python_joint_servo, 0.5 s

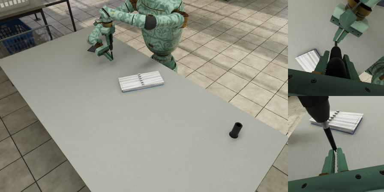R joints 78 28 -72 72 -78 74 -95, 572 -17 94, -15 84 -51, 98 18 0, 8. L joints 117 3 -90 64 142 -119 37, 570 -6 240, 0 0 -100, -91 -42 0, 34. Torso joints 221. Base. Camera 1275 1115 965, -48 -53 -70, -73 68 -1
right.servo_j([1.364, 0.482, -1.261, 1.256, -1.355, 1.288, -1.664])
right.gripper.move(0.008)
left.servo_j([2.037, 0.058, -1.567, 1.123, 2.478, -2.083, 0.651])
left.gripper.move(0.034)
torso.move(0.221)
base.move(0.000, 0.000, 0.000)

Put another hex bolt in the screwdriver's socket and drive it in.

right.servo_j([1.372, 0.506, -1.262, 1.270, -1.357, 1.304, -1.667])
right.gripper.move(0.009)
left.servo_j([2.047, 0.061, -1.566, 1.117, 2.491, -2.093, 0.649])
left.gripper.move(0.024)
